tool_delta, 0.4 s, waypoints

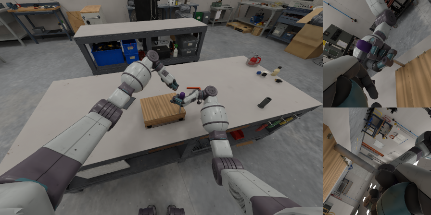R 62 500 520, -90 0 43, -43 -9 -90, 0, tips 48 77 128, 29 51 81, 8 50 80. L 84 519 618, 43 89 16, -63 16 76, 1, tips 24 -43 133, 27 -74 135, 9 -54 93. Base. Head 0 50. Camera 713, 0 77 64, 100 0 0

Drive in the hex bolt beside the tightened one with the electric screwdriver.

R505501500500499500500t499503498i501507491m500507494 L500501500500500500501t500500500i500501500m500501500 B500500500
